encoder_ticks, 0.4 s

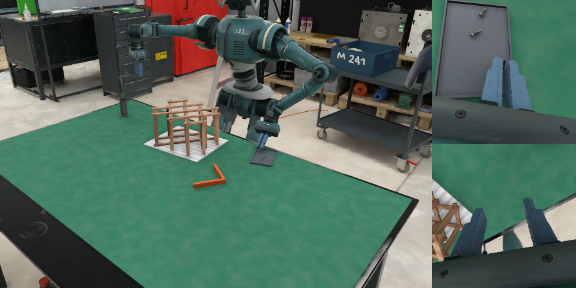R joints 87 66 -79 104 91 -98 58, 441 -339 280, 1 0 -100, -35 -94 0, 46. L joints 45 74 -121 126 -36 -70 -54, 307 338 31, 78 15 -61, 18 -98 0, 6. Torso joints 432. Base. Camera 1646 1191 821, -69 -58 -44, -64 76 1
3037,2801,1151,3231,3079,928,2710,46,2566,2887,677,3478,1635,1253,1434,6,432,0,0,2048

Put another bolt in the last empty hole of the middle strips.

3037,2801,1151,3231,3079,928,2710,46,2685,2924,752,3605,1985,1257,1250,0,432,0,0,2048
